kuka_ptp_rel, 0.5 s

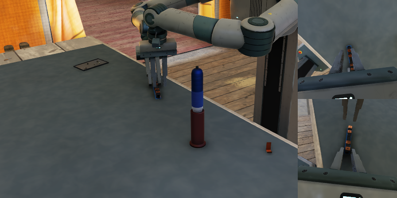R joints 64 46 -79 119 -115 47 8, 585 -56 19, 30 64 -71, 91 -43 1, 26. L joints 81 23 -77 91 -94 95 130, 630 60 66, -5 -9 -99, 90 -44 0, 26. Torso joints 581. Base. Camera 1254 1118 573, -43 -80 -42, -86 50 -6

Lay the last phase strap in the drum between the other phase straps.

R: PTP_REL {A1 1.58, A2 0.80, A3 2.57, A4 1.11, A5 4.41, A6 0.94, A7 2.93}
L: PTP_REL {A1 0.83, A2 11.95, A3 1.76, A4 6.80, A5 2.32, A6 2.49, A7 -6.91}
